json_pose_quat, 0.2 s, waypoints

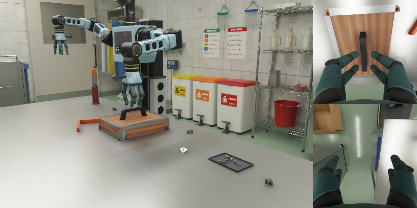R 351 -434 307, 0 0 -100, 0 100 0, 112, tips 19 -66 131, 19 66 131, -19 66 131, -19 -66 131. L 445 565 120, 0 1 -100, -11 -99 -1, 26, tips 19 21 131, 19 -21 131, -19 -21 131, -19 21 131. Base. Camera 1107 1507 366, -63 -75 -22, -76 64 -1
{"right": {"position": [0.351, -0.434, 0.307], "rotation": [0.001, 0.000, -1.000, 0.000], "gripper": 0.112, "thumb": [0.019, -0.066, 0.131], "index": [0.019, 0.066, 0.131], "middle": [-0.019, 0.066, 0.131], "ring": [-0.019, -0.066, 0.131]}, "left": {"position": [0.445, 0.565, 0.120], "rotation": [0.004, -0.998, 0.055, 0.001], "gripper": 0.026, "thumb": [0.019, 0.021, 0.131], "index": [0.019, -0.021, 0.131], "middle": [-0.019, -0.021, 0.131], "ring": [-0.019, 0.021, 0.131]}, "base": [0.000, 0.000, 0.000]}

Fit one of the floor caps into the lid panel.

{"right": {"rotation": [0.002, 0.000, -1.000, 0.000]}, "left": {"position": [0.441, 0.543, 0.134], "rotation": [0.004, -0.987, 0.161, 0.001], "gripper": 0.007, "thumb": [0.019, 0.011, 0.127], "index": [0.019, -0.004, 0.124], "middle": [-0.019, -0.005, 0.124], "ring": [-0.019, 0.005, 0.125]}}
